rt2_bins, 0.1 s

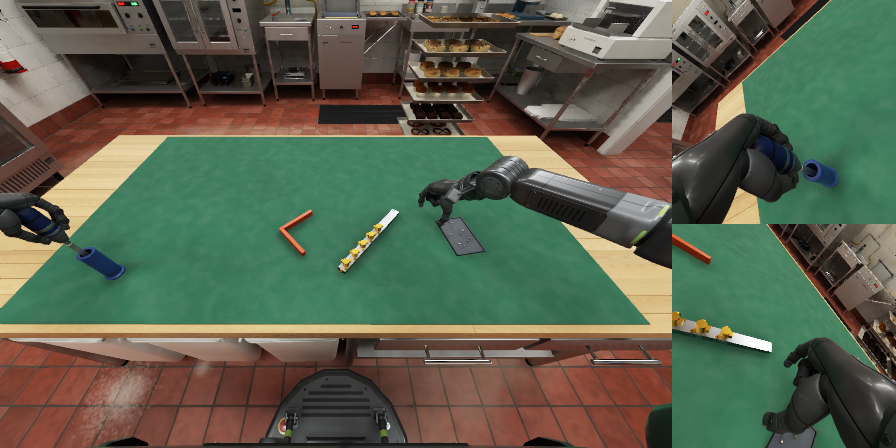R 562 -280 113, 0 -1 -100, 90 43 0, 47, tips 15 4 124, 15 89 125, 6 43 74, -10 40 66, -21 39 60. L 423 649 193, 0 0 -100, -100 0 0, 25, tips 15 -26 124, 23 -66 125, 5 -66 125, -10 -43 56, -22 -41 51. Base. Head 0 46. Camera 103 2 593, 65 0 -76, 0 -100 0

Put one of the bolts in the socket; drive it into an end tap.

0 128 128 128 128 128 128 130 128 128 128 128 128 128 128 128 128 128 128 128 128 128 128 129 128 139 128 128 128 228 128 128 128 128 128 128 128 128 128 128 128 128 128 128 128 128 128 128 128 128
